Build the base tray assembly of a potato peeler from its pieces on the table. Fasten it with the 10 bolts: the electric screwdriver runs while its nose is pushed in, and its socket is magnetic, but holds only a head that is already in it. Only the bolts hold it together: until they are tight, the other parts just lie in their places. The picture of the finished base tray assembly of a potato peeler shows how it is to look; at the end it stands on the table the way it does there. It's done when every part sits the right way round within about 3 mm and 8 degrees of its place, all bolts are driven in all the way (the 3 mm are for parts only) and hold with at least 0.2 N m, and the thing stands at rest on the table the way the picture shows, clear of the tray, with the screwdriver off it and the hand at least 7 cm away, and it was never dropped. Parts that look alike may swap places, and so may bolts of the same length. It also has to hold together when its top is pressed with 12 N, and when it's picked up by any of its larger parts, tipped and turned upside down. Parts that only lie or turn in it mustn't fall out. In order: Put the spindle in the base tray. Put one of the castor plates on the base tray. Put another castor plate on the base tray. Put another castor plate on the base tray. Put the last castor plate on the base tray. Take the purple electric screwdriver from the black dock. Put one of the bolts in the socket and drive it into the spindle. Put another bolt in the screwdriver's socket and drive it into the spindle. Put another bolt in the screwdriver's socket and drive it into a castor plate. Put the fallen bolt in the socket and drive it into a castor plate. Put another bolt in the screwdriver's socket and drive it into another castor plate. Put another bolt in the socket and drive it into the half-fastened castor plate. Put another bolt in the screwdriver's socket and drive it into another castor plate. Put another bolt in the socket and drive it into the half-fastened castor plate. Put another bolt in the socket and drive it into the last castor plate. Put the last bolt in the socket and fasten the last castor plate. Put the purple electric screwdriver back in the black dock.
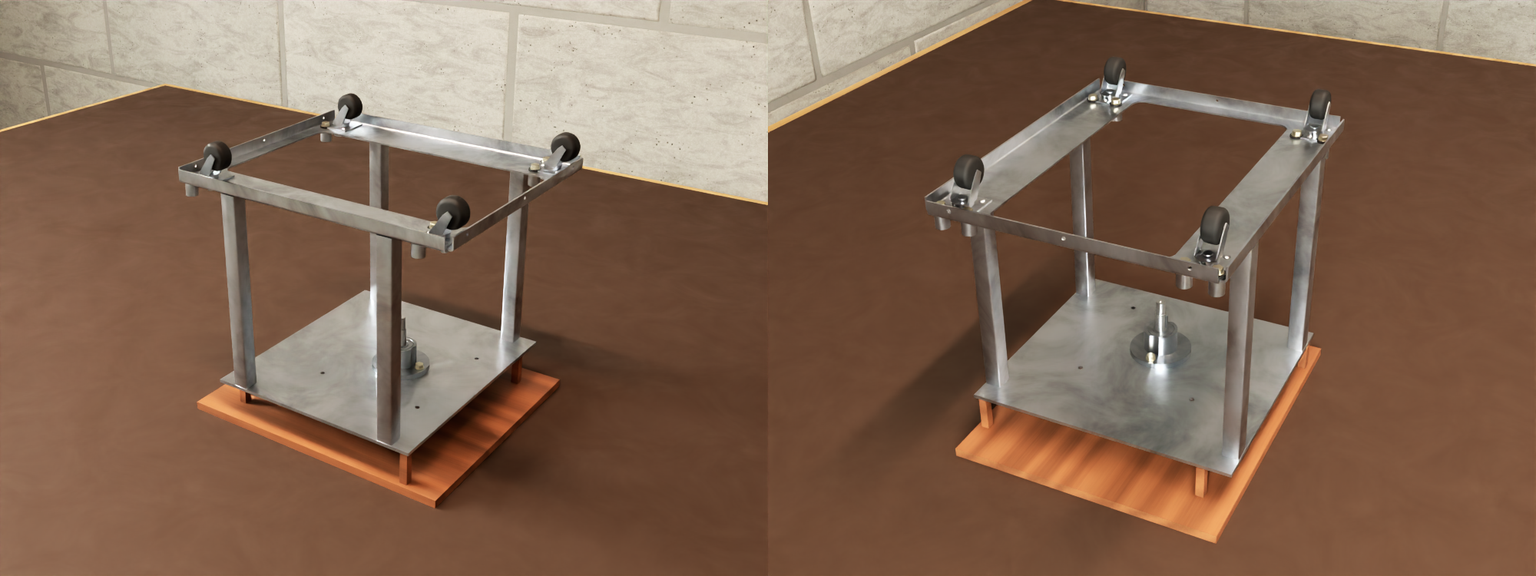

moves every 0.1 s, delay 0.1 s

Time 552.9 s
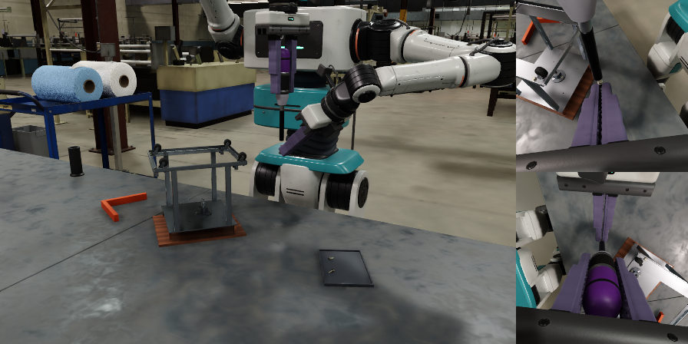C517 R519530509500600500431500427032e464450559 L521565508445565552569500572002e630512488

R499498499500455500500 L500501500
R499498500500455500500e492512493
R499499500500455500500
R499499500501455500500
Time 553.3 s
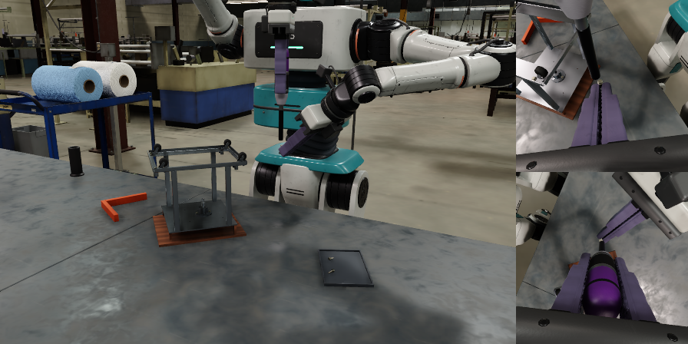C517 R519529508500600500494500400032e460455555 L521565508445565552569500572002e630512488

R500498499501460500500e497510494
R500498499500466500500
R500499500500475500500
R500499500500485500500
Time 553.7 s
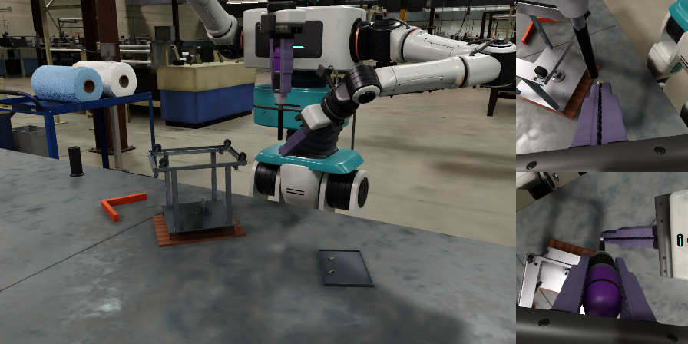C517 R519529508500600500552500415032e458461552 L521565508445565552569500572002e630512488

R500499499500493500500
R501499500500497500500
hold
hold
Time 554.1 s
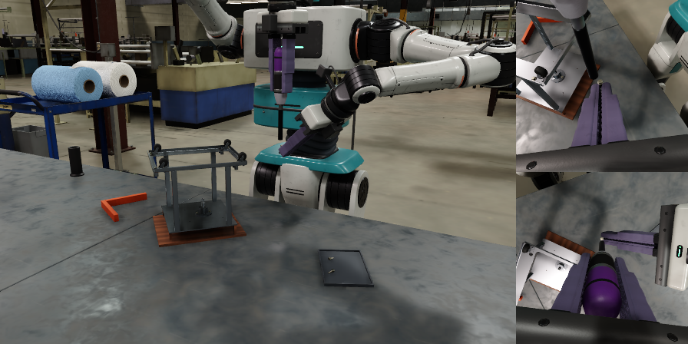C517 R519529508500600500558500419032e458462552 L521565508445565552569500572002e630512488

hold
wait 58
R501502501
R502505503
R502506503
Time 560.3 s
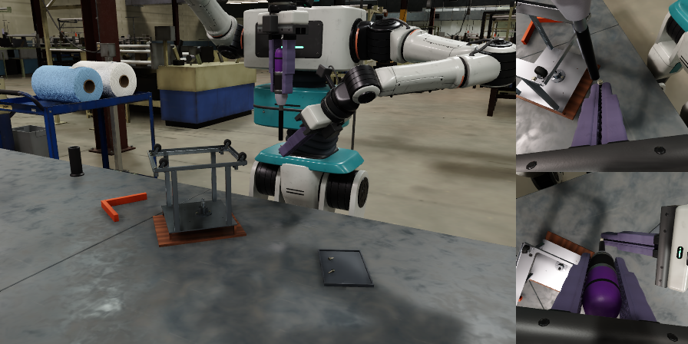C517 R519530508500600500558500419032e458462552 L521565508445565552569500572002e630512488

R501506502 L500499500
R501505501
R500503500500501500500
R500502500500518500500
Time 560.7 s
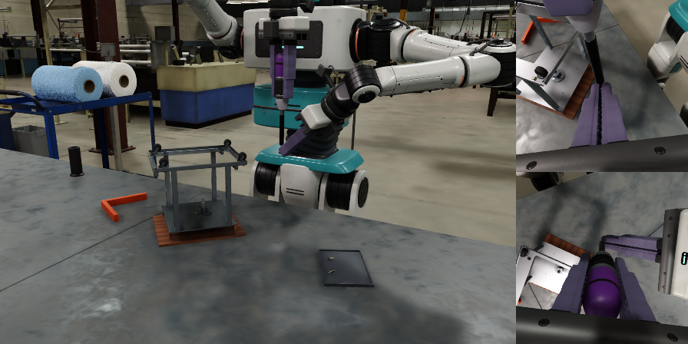C517 R520532509500600500558500418032e458463551 L521565508445565552569500572002e630512488

R500501500500540501500e506487506
R500500500500551501500
R501499500500553500500
R500499500499553500500e508484509
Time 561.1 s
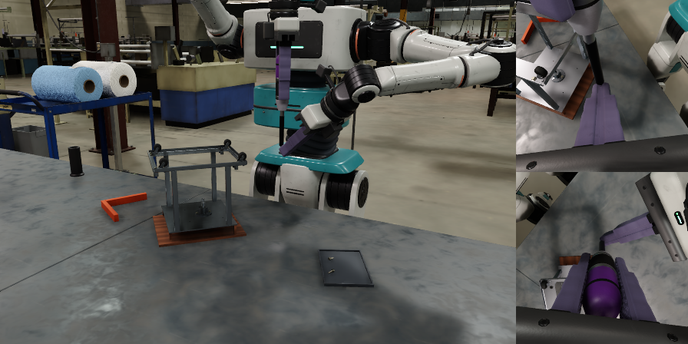C517 R520533509499600501501501400032e460459553 L521565508445566552569500572000e630512488

R500499500499553500500
R501499500499553500500
R501499500499552500500e513483510
R500499500499552500500
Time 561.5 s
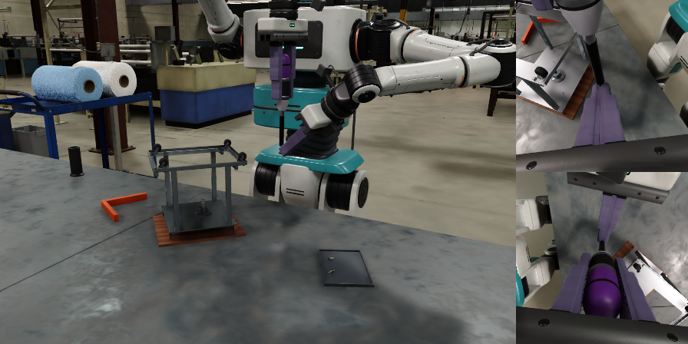C517 R520533509500600501428500431032e463452557 L521565508445565552569500572000e630512488

R500499500499551500500
R500499500500535499500 L500500501
R500499500500514500500
hold
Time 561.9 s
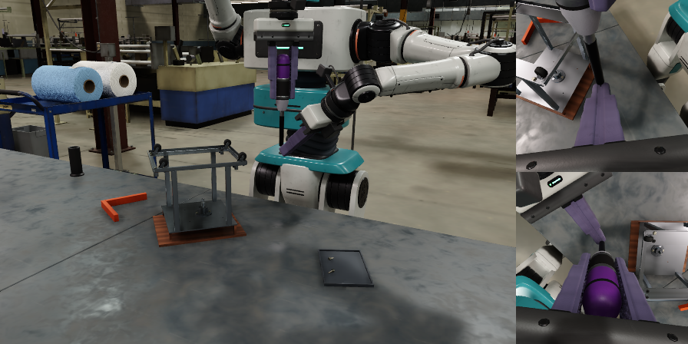C517 R519533509500600500401500485032e468446561 L521565508445565552569500572000e630512488

hold
hold
hold
hold
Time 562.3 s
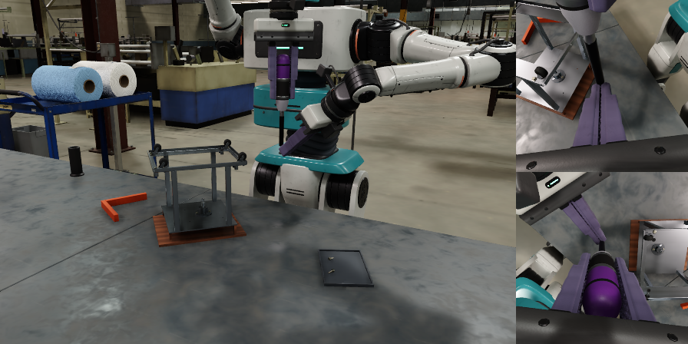C517 R519533509500600501401500486032e469446561 L521565508445565552569500572001e631512488

hold
hold
hold
hold
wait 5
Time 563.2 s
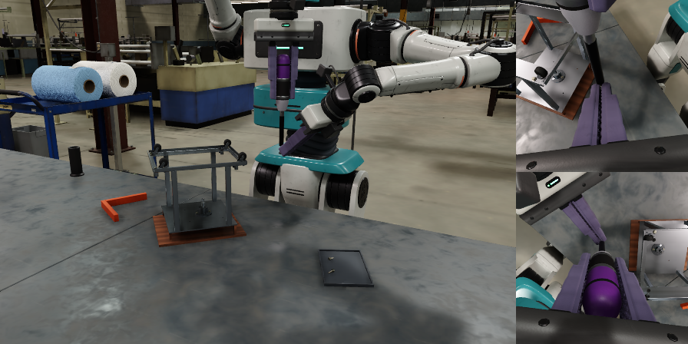C517 R519533509500600501401500486032e469446561 L521565508445565552569500572002e631512488

hold
hold
hold
hold
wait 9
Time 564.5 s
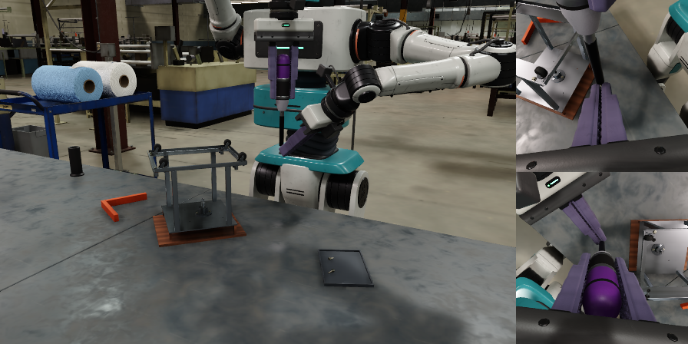C517 R519533509500600501401500486032e469446561 L521565508445565552569500572002e631512488

hold
hold
hold
hold
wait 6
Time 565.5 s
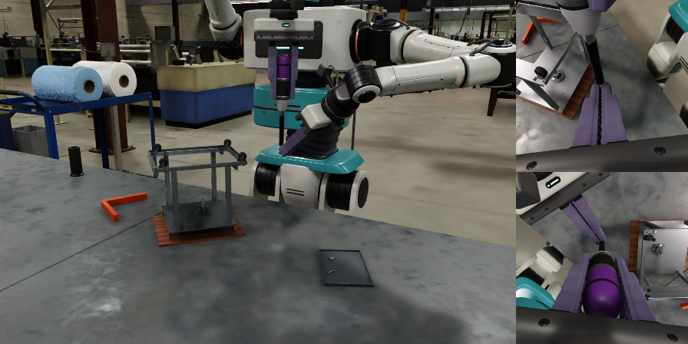C517 R519533509500600501401500486032e469446561 L521565508445565552569500572002e631512488

hold
hold
hold
hold
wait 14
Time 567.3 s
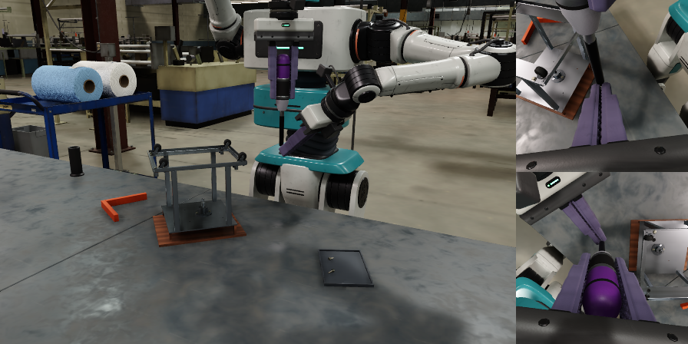C517 R519533509500600501401500486032e469446561 L521565508445565552569500572002e631512488

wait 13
L500500500500501500515
L500500500500501500508
hold
hold
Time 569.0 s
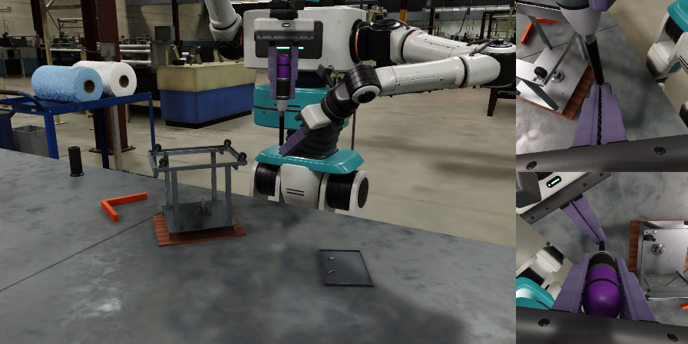C517 R519533509500600501401500486032e469446561 L521565508446565553570500572006e630512488

hold
R500497500 L502499498
R501494500 L506497494
R500491499 L510498489500498498500
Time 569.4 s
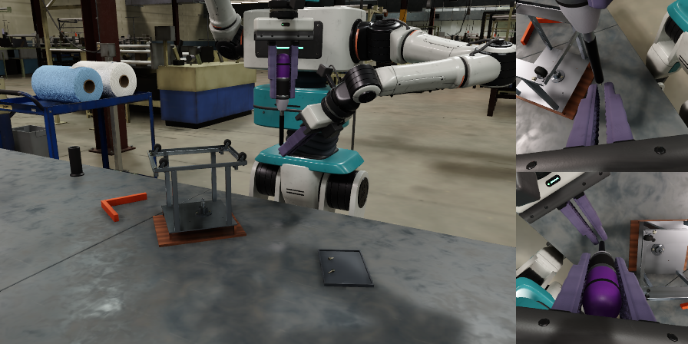C517 R519532509500600500401500486032e469446561 L521565507446565553570500572009e630512488

R498489500 L512502487500496495500
R493490499 L512508484501491490500
R487494497 L511516481502487484500
R480497495 L512524477502482478500
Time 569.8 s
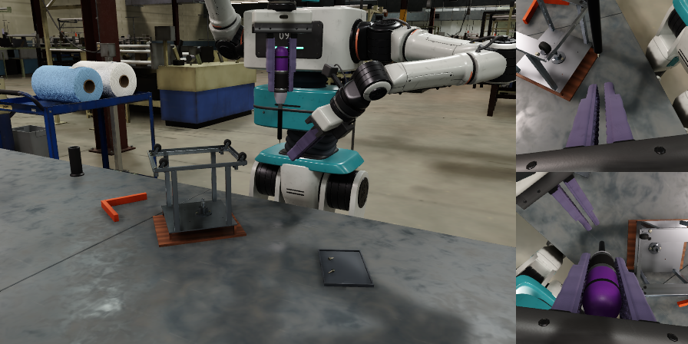C517 R518528509500600500401500485032e468445562 L527567501448571548561491579009e633511490

R474499493e487501504 L515531473501476473500
R470499492 L518534470500472471500
R468498491500499500500 L520534468499470472500
R468498492 L520533467497468473500
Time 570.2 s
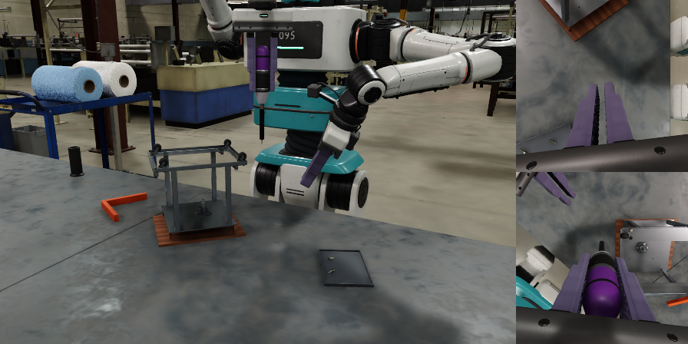C517 R506528505500600501401500485032e462446563 L534581489465588534520472594009e629509487

R470499493 L519532467495466474500
R476501495 L518531468492466477500e481498490
R482505496e493502502 L517530470491468480500
R489509497 L515526474491472483500e481504493
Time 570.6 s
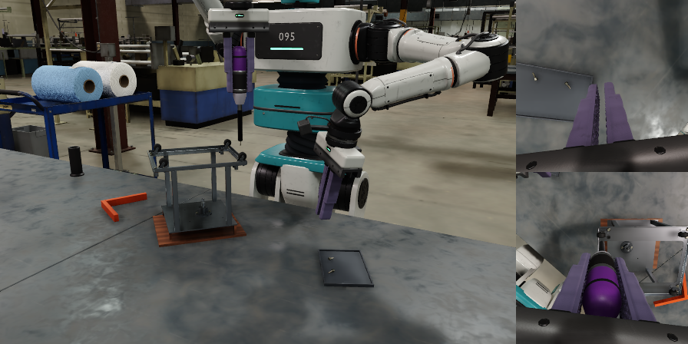C517 R493529502500600501401500485032e454449565 L544597473491599512457485589009e619509482

R495512499 L512522480492478487500
R498514500 L508521488495486492500
R500510499 L504520494497492496500
R501507500 L502517498
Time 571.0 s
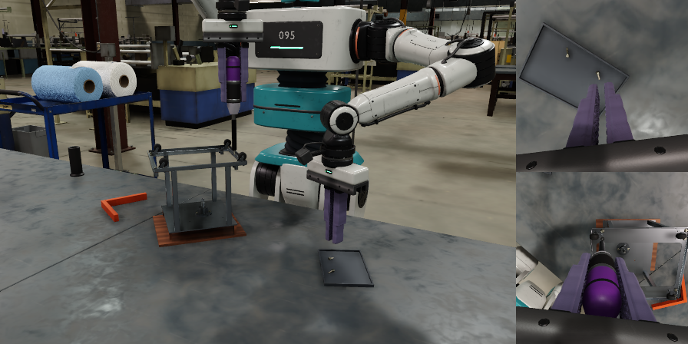C517 R491535502500600501401500485032e453451564 L547606467504600503436500577009e613513480

R500504500 L501511500
R500502500 L500507501
R500501500 L499504501500500500500
R500501500 L500502500
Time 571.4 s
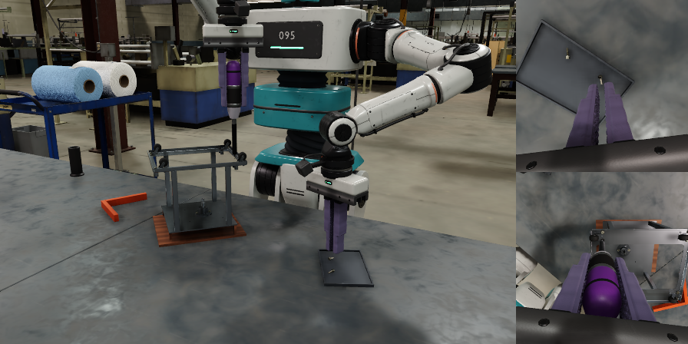C517 R491536501500600500401500485032e453451563 L548610467504600503435500576009e613514480

L500501500
hold
hold
hold
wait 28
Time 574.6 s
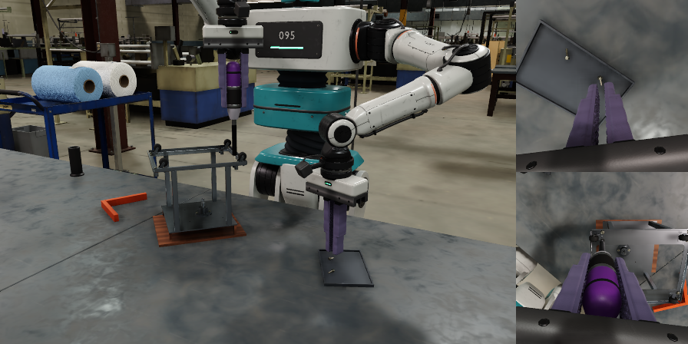C517 R491537501500600501401500485032e453451563 L547610467504600503435500576009e612514480

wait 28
L500501500
R500500500499499500500 L500504500500499500500
R500501499 L500506500500498500500
R500502500 L501507500
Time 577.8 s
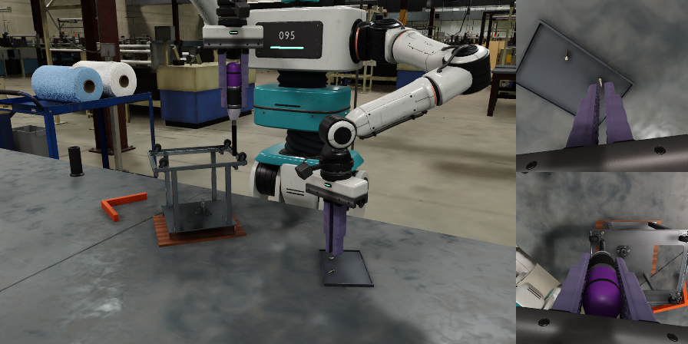C517 R491537501500600500401500484032e452451563 L547611467504600503434500575009e612515480

R500503500 L501507500500499500500
L500506500
R500500500 L499504500
hold
